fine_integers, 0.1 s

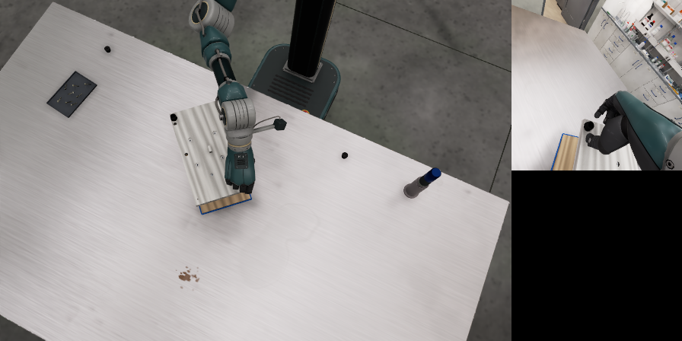R 717 114 184, 4 0 -100, 87 49 4, 21, tips 15 22 125, 15 72 126, 7 44 74, -10 41 66, -21 39 60. Base. Camera 1006 275 1310, -28 -13 -95, -44 90 1
71697,11385,18423,15722,26841,353,2063,1466,2234,12452,1479,7175,12598,660,4417,7399,-1018,4052,6594,-2129,3911,5959,0,0,0

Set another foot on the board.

71559,11402,20369,15728,26857,341,2207,1479,2129,12449,1466,7275,12596,660,4317,7399,-1018,4051,6603,-2097,3920,5912,-2,-20,0
